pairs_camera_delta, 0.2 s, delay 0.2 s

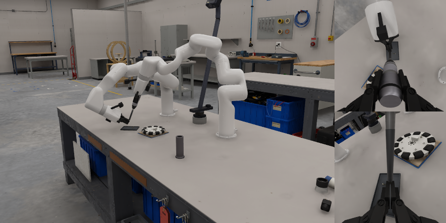R -278 61 1958, 85 45 29, 1 52 -85, 2. L -192 -85 1869, -33 80 50, 20 -46 87, 34. Camera 1344, -2 -97 -24

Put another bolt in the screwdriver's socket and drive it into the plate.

R: position x=-1 y=-6 z=-4 rotation rx=-0.1 ry=-6.6 rz=+10.4 grip=-2 | L: position x=+0 y=+0 z=+0 rotation rx=-0.1 ry=+0.0 rz=+0.1 grip=-33
